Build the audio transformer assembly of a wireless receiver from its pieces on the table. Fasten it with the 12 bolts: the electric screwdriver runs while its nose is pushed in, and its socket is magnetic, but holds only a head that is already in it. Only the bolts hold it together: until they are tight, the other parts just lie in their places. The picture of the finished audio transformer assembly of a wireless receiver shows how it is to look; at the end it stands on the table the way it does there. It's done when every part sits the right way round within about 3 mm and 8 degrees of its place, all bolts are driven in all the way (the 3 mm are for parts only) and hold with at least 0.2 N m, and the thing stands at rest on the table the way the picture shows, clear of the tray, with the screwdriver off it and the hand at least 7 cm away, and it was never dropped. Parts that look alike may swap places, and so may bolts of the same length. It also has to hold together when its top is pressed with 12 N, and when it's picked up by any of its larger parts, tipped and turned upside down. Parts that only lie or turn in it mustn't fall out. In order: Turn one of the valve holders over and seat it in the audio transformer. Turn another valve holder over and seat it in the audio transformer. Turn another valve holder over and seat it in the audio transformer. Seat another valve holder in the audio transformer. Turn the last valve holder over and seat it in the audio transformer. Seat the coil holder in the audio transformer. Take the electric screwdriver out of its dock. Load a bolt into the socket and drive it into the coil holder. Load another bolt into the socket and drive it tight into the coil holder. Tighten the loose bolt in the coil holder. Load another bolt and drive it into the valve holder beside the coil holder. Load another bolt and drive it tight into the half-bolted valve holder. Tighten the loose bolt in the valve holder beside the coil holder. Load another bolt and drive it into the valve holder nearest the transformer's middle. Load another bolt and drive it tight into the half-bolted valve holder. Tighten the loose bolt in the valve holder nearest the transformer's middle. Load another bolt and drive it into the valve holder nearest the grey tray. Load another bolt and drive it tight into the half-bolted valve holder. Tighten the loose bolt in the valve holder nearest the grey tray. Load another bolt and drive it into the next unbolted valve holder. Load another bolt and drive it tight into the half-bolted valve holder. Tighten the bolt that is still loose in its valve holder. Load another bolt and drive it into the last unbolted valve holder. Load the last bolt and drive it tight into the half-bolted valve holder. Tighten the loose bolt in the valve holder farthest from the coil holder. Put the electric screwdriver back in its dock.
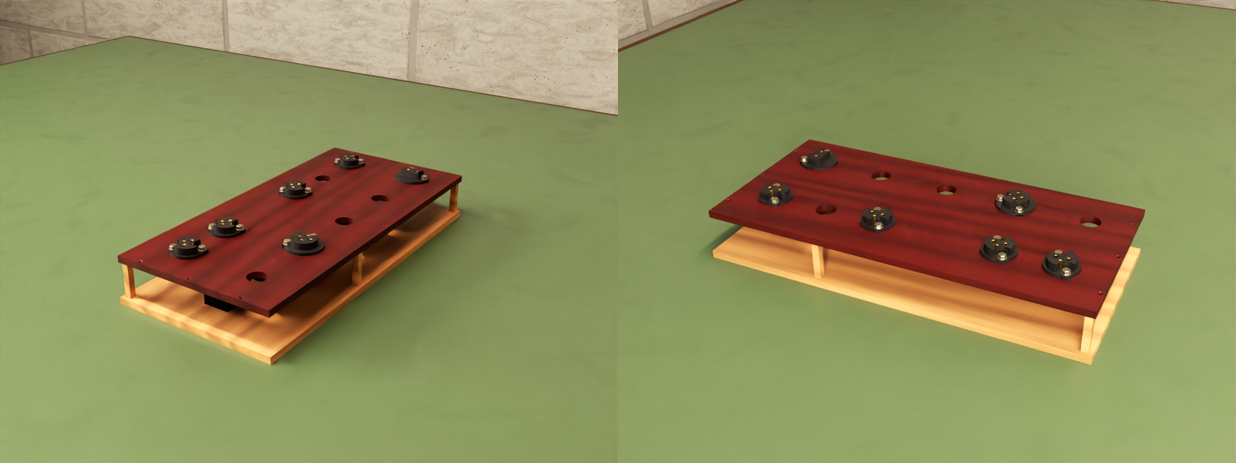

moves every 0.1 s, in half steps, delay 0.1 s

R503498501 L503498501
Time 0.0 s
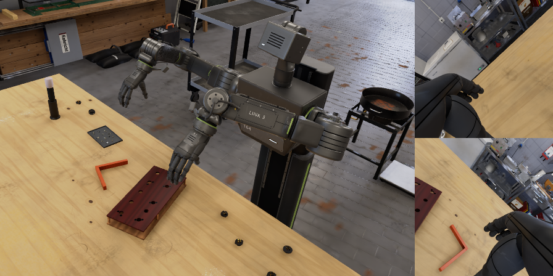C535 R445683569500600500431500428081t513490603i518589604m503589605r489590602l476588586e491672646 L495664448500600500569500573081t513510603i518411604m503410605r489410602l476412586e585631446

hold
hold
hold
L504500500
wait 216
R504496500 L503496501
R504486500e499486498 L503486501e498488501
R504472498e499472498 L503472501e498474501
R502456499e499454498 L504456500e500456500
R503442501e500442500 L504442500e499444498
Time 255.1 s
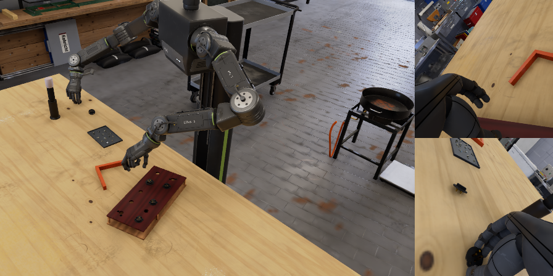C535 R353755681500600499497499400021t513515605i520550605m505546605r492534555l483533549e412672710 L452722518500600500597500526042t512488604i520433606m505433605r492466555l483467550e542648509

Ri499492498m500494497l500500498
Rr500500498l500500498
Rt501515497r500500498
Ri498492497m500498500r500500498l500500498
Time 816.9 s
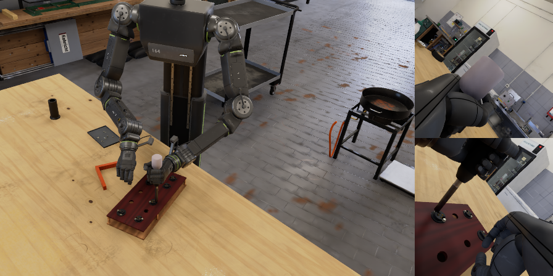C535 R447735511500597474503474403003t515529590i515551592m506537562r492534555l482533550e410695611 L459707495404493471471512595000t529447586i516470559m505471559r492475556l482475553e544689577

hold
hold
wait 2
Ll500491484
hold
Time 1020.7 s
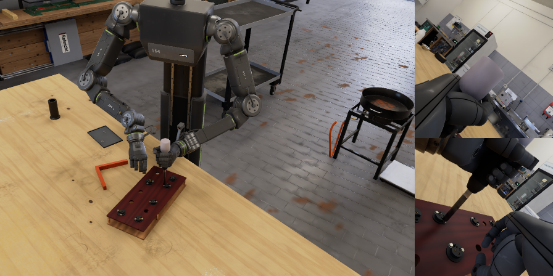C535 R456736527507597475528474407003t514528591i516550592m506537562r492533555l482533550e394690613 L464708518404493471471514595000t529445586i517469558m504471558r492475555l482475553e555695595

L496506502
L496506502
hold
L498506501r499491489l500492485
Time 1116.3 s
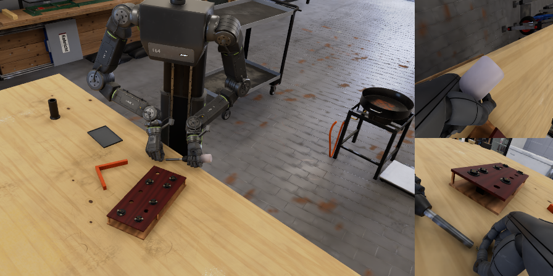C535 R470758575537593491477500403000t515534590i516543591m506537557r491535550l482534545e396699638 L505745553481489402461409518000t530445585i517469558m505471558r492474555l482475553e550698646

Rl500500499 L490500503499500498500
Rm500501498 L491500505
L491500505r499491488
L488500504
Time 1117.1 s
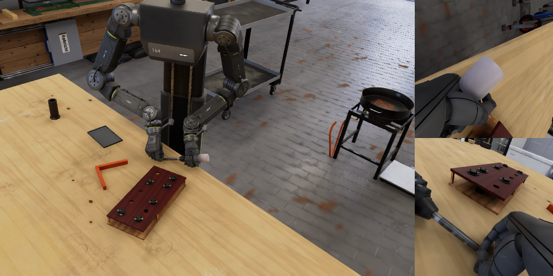C535 R470758575537593491477500403000t514534590i516543591m506538554r491536549l481534544e396699638 L502745553480489403461410518000t530445585i517469558m505471558r493474555l482475553e548699646

hold
R504502500t501504498
Lr498491488
hold
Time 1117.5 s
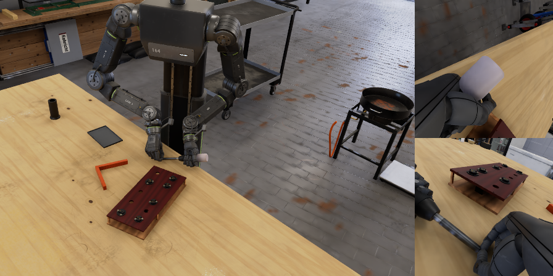C535 R470758575537593491477500403000t514533590i516543591m506538554r491536549l481534544e395699638 L501745553479489403461410518000t530445585i517469558m505471558r493474555l482475553e547699646

R504500500 L500500500
L503500501
R504498500 L508498498
R504500500t501503499i501497499e503500492 L512494496
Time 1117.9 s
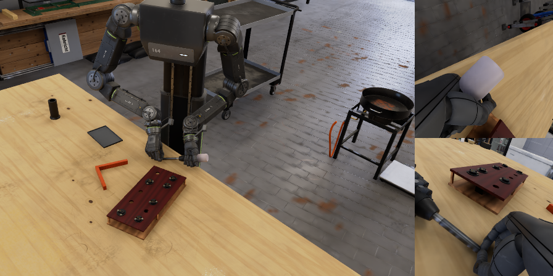C535 R470758575537593491477500403000t514533590i516543591m506538554r491536549l481534544e396699638 L501745553479489403461410518000t530445585i517469558m505471558r492474555l482475553e548699646

Rt500501500i500499500 L515492494
Rt500499500i500501500 L520490494
Rt500498500 L520490494r499491488
Rt500497500i500502500 L516492496
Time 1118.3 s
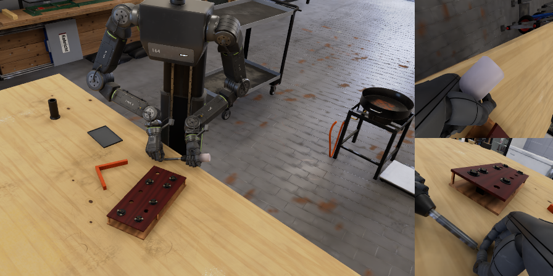C535 R470758574537593491477500403000t515533591i516544592m506538554r491536549l481534544e396699637 L504744552480489403461410518000t530445585i517469558m505471558r492474555l482475553e549699646

L511496499
hold
hold
hold
hold
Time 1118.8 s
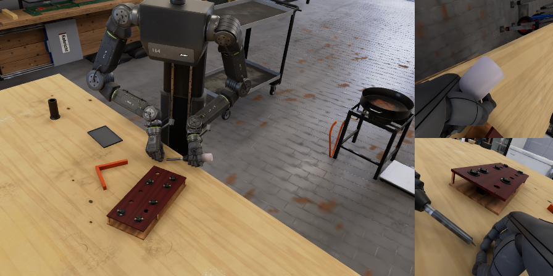C535 R470758574537593491477500403000t515530590i516546592m506538554r491536549l481534544e396699637 L506743552480489403461410518000t530445585i517469558m505471558r492474555l482475553e550698646

Lm499492491
Rt499500500 Lt499496498
hold
hold
Lm500492490r500491488
Li501491488
hold
hold
Lt498496498m500492490
Rt500499500 Lr499491488
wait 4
Rt500501500 Ll500491486
hold
Lr498491488
Ri499502499m500500502r500500501l500500501 Lt499496497
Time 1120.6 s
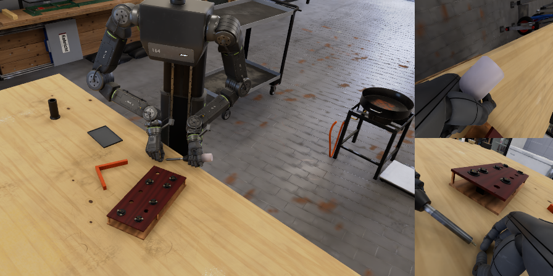C535 R470758575537593491477500403000t514530590i516546592m506538554r491536549l481534544e396699637 L506743552481489403461410518000t530445586i516469559m505471559r493474555l482475553e550698646

Ri499502500m500499504r500499504l501499503
Rm500500505
R501498502m500500502r500499503l501499502 L503494501
R501494502m500500502l500500501 L505488502l500492485
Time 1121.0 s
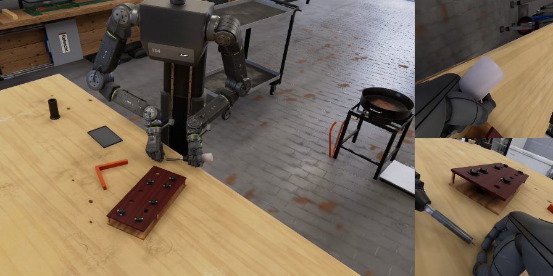C535 R470758575537593491477500403000t514531590i515548592m506537558r492535552l482533547e396699637 L506743552481489403461410518000t530445585i516469559m504471559r492474555l482475553e550698646

R501490502r500500501l500500501 L508478498500502500500i502492487
R501488502m500500502r500500502l500500501 L509468495498504496500r499491488
R500486500l500500501 L503458492493508490500
R501484497t501498500i500502500m500500502l500500501 L494450488487512484500
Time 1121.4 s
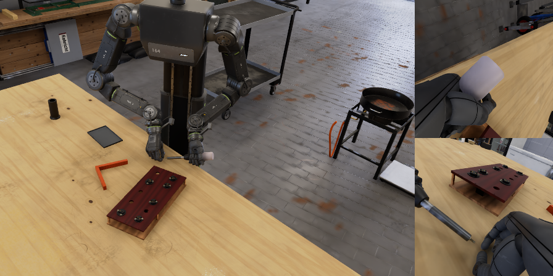C535 R471757575537593491477500403000t514531590i515548592m506537559r492534553l482533548e395699637 L507740551480488403460410519000t530445585i517469559m505471559r492474555l482475553e552697647

R500480491498500501500r500500501l500500501 L482446482480518479500
R500476487t500498500i500502500l500500502 L473444478477522473500m500492489
R496474479496498500500m499500501 L470442477474524471500
R495470473494496501500 L469440475474524471500
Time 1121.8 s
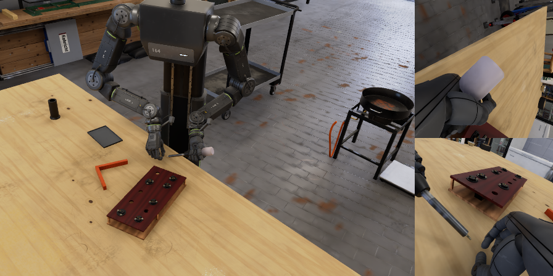C535 R471755574536593491477500403001t515529590i515549592m506537561r492534555l482533549e395698637 L505733549471483406454416529000t530445585i517469558m505471559r492474555l482475553e555697645

R493470470494496501500m500500501 L469440475474526471500t498497498
R495468469494496501500 L467440474474526471500
R492468468494496501500e486488473 L466440473475526468500l499492485
R490468467494496501500 L467442474475524468500r500491488
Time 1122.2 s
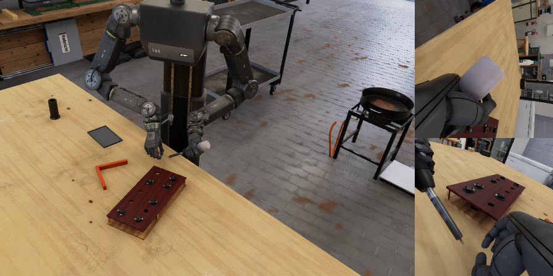C535 R470749568536593489479496402002t514529590i515550592m505537562r492534555l482533550e394697634 L498721544452475416446433550000t530445585i517469558m505471558r492474555l482475553e558697640

R490468467494496501500 L468448476476526470500
R492470468494496501500 L468452478474526471500
R494470467494496501500 L467458479474526471500i501492488
R495470469493496499500 L466464477473526469500
